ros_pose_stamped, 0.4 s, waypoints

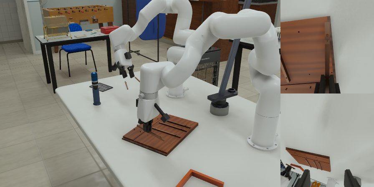R 354 -409 174, 0 61 -79, -90 -34 -27, 56. L 510 87 105, 1 -9 -100, 95 32 -2, 6. Camera 1018 978 688, -44 -81 -39, -88 48 -3
right_pose: {position: {x: 0.3538, y: -0.4093, z: 0.1740}, orientation: {x: -0.802, y: 0.502, z: 0.171, w: 0.275}}
right_gripper: {position: 0.0560}
left_pose: {position: {x: 0.5103, y: 0.0869, z: 0.1054}, orientation: {x: 0.582, y: 0.812, z: -0.035, w: 0.030}}
left_gripper: {position: 0.0057}

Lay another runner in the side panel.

right_pose: {position: {x: 0.3202, y: -0.4840, z: 0.1606}, orientation: {x: -0.756, y: 0.618, z: 0.136, w: 0.167}}
left_pose: {position: {x: 0.5108, y: 0.0920, z: 0.0592}, orientation: {x: 0.536, y: 0.844, z: -0.001, w: 0.002}}
left_gripper: {position: 0.0000}
